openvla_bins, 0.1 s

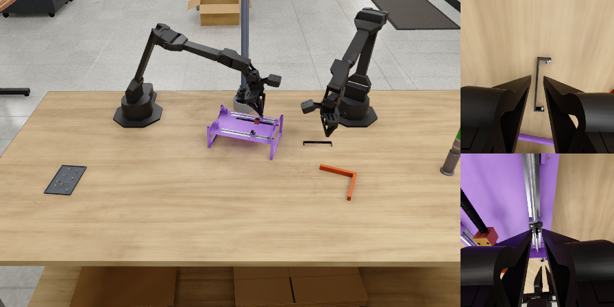R 123 -165 1548, 33 79 52, 29 -61 74, 13. L 377 -79 1537, 0 78 62, -3 62 -78, 16. Camera 956, -1 -78 -63

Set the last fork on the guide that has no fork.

128 128 128 128 128 128 69 128 129 128 127 128 128 63
